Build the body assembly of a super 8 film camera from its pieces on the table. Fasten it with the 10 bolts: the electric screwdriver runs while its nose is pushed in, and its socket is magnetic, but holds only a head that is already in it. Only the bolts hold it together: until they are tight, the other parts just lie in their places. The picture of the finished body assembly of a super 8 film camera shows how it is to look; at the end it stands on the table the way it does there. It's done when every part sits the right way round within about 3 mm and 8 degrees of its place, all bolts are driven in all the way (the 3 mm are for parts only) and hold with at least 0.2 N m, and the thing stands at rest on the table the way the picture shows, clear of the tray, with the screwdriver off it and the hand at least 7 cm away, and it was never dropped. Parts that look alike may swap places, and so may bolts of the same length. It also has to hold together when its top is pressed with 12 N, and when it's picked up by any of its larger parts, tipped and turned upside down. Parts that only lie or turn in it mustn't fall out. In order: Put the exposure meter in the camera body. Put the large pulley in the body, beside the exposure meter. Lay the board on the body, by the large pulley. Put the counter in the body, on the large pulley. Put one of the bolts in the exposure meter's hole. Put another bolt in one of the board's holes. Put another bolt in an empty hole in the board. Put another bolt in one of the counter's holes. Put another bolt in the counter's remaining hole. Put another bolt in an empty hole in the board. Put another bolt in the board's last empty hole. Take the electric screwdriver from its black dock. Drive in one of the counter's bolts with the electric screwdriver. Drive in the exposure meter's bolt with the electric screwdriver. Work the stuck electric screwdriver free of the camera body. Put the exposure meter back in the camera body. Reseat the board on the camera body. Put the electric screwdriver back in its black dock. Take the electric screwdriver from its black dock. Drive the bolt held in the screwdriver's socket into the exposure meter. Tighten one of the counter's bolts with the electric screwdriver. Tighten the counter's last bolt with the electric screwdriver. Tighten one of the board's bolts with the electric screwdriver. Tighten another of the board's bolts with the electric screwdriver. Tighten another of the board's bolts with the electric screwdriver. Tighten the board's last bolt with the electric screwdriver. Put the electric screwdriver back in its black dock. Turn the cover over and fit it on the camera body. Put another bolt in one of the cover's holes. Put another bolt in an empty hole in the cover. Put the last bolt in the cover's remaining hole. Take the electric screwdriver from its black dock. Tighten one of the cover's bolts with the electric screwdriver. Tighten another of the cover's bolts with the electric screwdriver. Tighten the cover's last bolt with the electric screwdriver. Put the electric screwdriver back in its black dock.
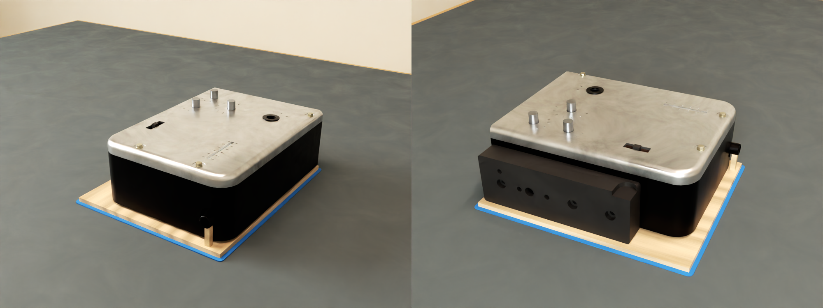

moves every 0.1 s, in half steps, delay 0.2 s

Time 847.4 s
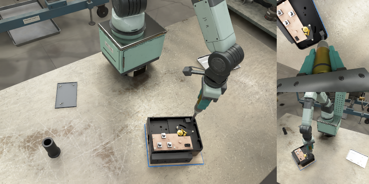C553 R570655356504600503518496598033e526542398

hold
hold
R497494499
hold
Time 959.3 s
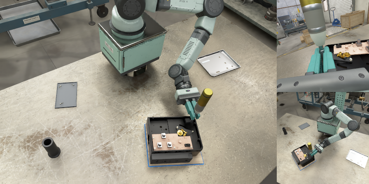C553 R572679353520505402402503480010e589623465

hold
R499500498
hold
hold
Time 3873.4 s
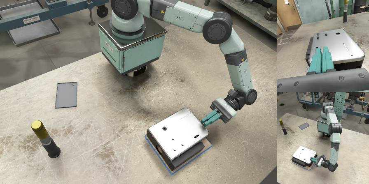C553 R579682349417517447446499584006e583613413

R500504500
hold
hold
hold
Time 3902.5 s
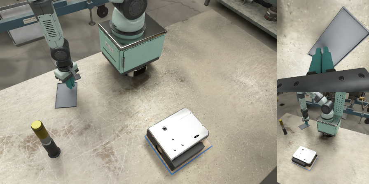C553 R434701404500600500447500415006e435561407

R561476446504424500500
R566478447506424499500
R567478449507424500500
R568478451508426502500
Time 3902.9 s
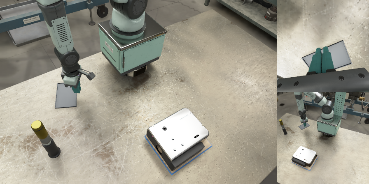C553 R445696393500600502495502400006e450556396

R573478450509424504500
R573480455510424505500
R573480459511426507500
R578480459514424508500
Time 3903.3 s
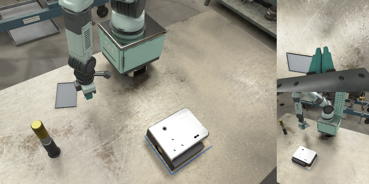C553 R460691382496600508550509414006e473552385

R583482460515424509500
R583484463516426511500
R587484465517424513500
R588484467518424514500
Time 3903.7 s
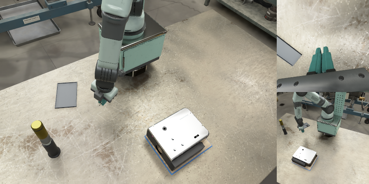C553 R477687373485598512587519455006e499551382

R585486471519426516500
R589486473522426520500
R591488476523428521500
R595488479525428525500
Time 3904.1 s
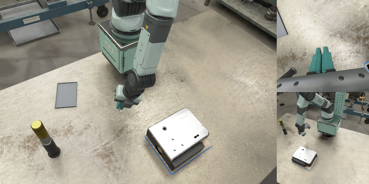C553 R496684366467594512594532512006e524552385

R593488482525430529500
R591488488524432532500
R597488489524432535500
R595488493523436537500
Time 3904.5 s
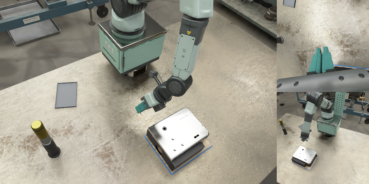C553 R516681361445584505567540563006e543557392

R597490496525436541500
R594492500523440545500
R594492503522442547500
R594494508521444553500
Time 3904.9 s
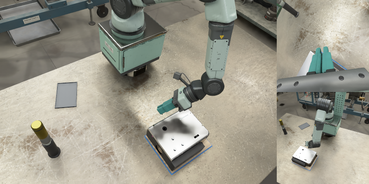C553 R540678360424563483509535593006e565570402

R593494510519448557500
R586494513515456554500
R572496514511466548500
R551502511508476535500
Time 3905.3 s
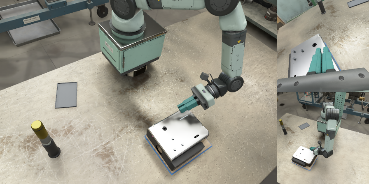C553 R558677362416539461465517592006e576583410

R526508505504486518500
R510514501503494508500
R503522501499498503500
R499520498
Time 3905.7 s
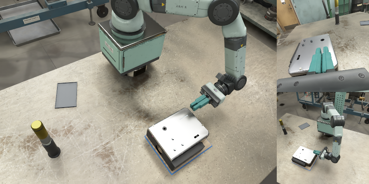C553 R569677364417520447446500584006e583595417

R499514498
hold
hold
hold
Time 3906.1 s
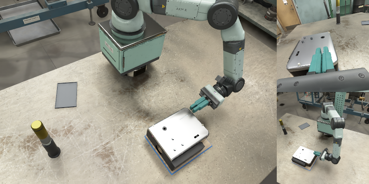C553 R570681364418518446446500584006e583599417

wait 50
R500502500
R500504500
R500504500
R500504500
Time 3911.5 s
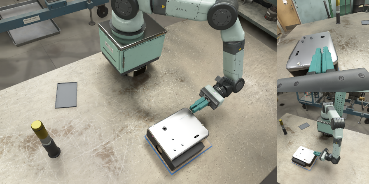C553 R570681364418519447446500584006e583599417

hold
hold
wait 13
R500500500500500504500
R500502500501498506500
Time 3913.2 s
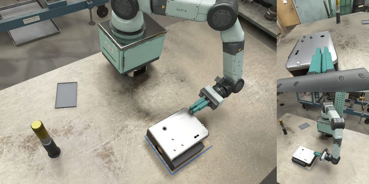C553 R570682364418519447446500584006e584600417

hold
R500502500
R500504500
R500504500
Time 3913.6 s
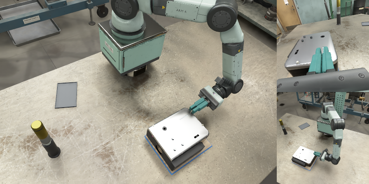C553 R570682364418517446445498583006e584601417

R500504500
hold
hold
hold
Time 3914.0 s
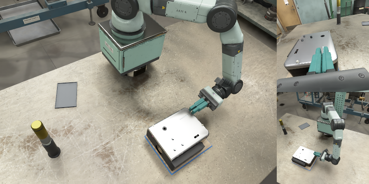C553 R570683364418517446445498583006e584602417

hold
hold
Re506504513
hold
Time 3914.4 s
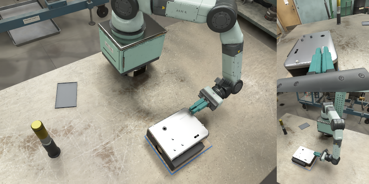C553 R570683364418517446445498583006e584602417

hold
hold
hold
hold
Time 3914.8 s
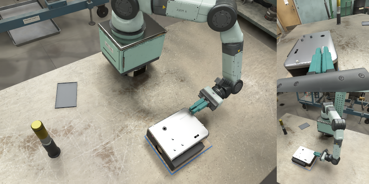C553 R570683364418517446445498583006e585602419

hold
hold
hold
hold
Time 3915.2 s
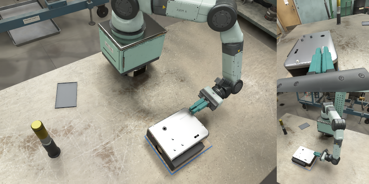C553 R570683364418517446445498583006e585602419

hold
hold
hold
hold
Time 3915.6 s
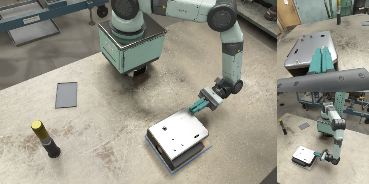C553 R570683364418516446445498583006e585602419

hold
hold
R500502500500500500514
R500502500500500500504
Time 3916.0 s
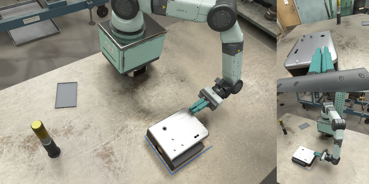C553 R570683364418516446445498583006e585602419

R500500500
hold
hold
hold
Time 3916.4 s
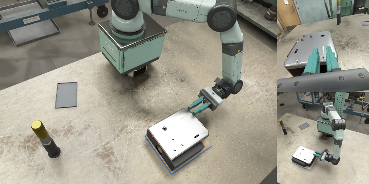C553 R570683364418516446445498583013e585603419

hold
hold
hold
hold
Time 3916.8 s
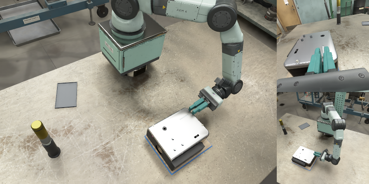C553 R570683364418516446445498583010e585603419

hold
hold
hold
hold
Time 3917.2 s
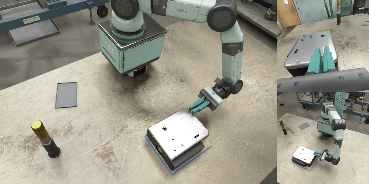C553 R570683364418516446445498583010e585603419

hold
hold
hold
hold
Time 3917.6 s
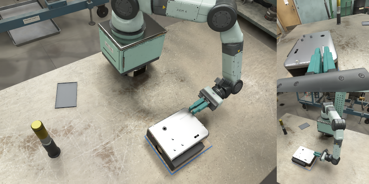C553 R570683364418516446445498583010e585603419

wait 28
R501496502
R501492502
R500482500500502500500
R496474498500502500508
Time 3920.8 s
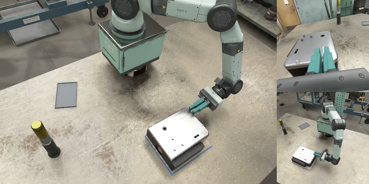C553 R570683364418516446445498583010e585602419

R489474493500508493500
R477480486500516486517
R458478474499528475500
R441474466498538466508
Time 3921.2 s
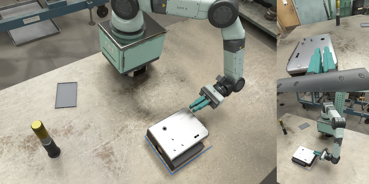C553 R569678363416518448447499585016e584597418

R429470462496546463500
R424468460496550463508
R421470460493552466500
R418468459492554468509
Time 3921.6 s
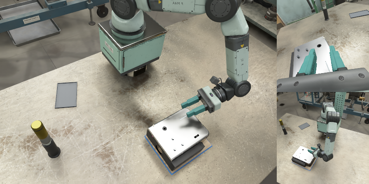C553 R557673357412537470472510596035e575584406

R419470461491554470500
R419472461491554470508
R418476463490552473500
R416474463488552477500
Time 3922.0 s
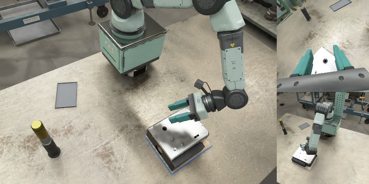C553 R540666348418557502514517597052e558572393

R418476466490550480500
R412474468488552481500
R411474470488550481500
R409474472487548482500
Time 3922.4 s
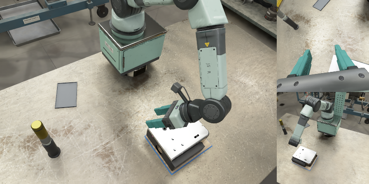C553 R519660339438573528557518580060e536563382

R410478476485548483500
R408478477483548484500
R405478476484546486500
R405480476485544488500
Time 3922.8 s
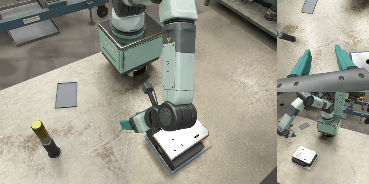C553 R502655334458582538581516556060e523560378

R405480479484544489500
R406482481481542488500
R407482483480538491500
R401482484479540492500
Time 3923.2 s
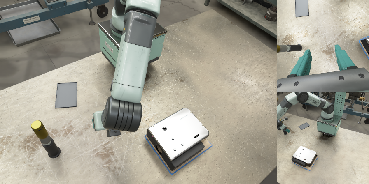C553 R482651329479590538596512523060e506558377

R405484488477538493500
R399484490475538497500
R403486492475536497500
R401488493473534498500
